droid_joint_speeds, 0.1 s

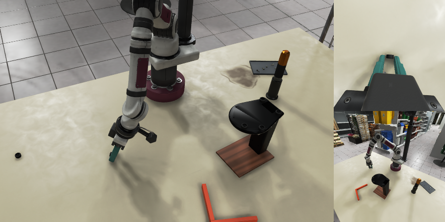R joints 37 45 108 -48 40 116, 256 -294 15, -22 -26 -94, -76 64 0, 23. Camera 937 -445 871, -65 32 -69, 42 91 2

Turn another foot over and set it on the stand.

[0.00, 0.00, 0.00, 0.00, 0.00, 0.00, 0.83]
